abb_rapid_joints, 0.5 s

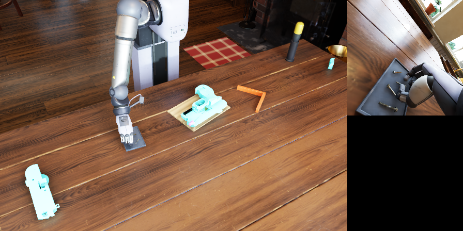R joints 128 26 -28 100 -55 22 41, 470 -425 1, 0 0 -100, 96 -29 0, 4, tips 14 28 91, 15 52 92, 6 36 62, -8 34 55. Torso joints 689. Base. Camera 1268 -709 884, -64 38 -67, 51 86 1
MoveAbsJ [127.9,26.3,-27.9,100.2,-54.6,22.0,40.9], vmax, fine, tool0;
g_MoveTo 3.8;
Set_thumb [14.2,27.7,90.7];
Set_index [14.8,52.3,91.8];
Set_middle [5.7,36.0,61.9];
Set_ring [-8.5,33.9,55.3];
Set_torso [689.2];
Set_base [0.0,0.0,0.0];

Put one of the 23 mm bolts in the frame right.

MoveAbsJ [127.8,26.3,-27.9,100.2,-54.6,22.0,40.9], vmax, fine, tool0;
g_MoveTo 0.0;
Set_thumb [15.3,32.8,88.6];
Set_index [15.9,46.7,90.0];
Set_middle [5.7,36.0,58.9];
Set_ring [-8.5,33.9,52.3];
Set_base [0.1,0.1,0.0];
